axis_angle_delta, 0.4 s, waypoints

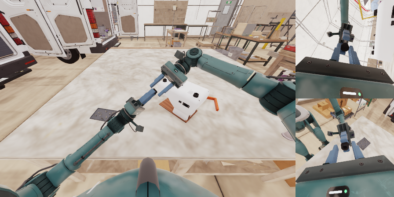R 463 -37 269, -42 76 -50, 66 63 40, 42. L 456 -19 256, 42 -75 51, 63 -17 -76, 25. Base. Head 0 40. Camera 114 0 511, 77 0 -64, 0 -100 0

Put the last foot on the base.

right position: 0.0 0.1 -0.1; gripper: 0.2
left position: 0.0 0.0 0.0; gripper: 0.0
base: 0.0 0.0 0.0
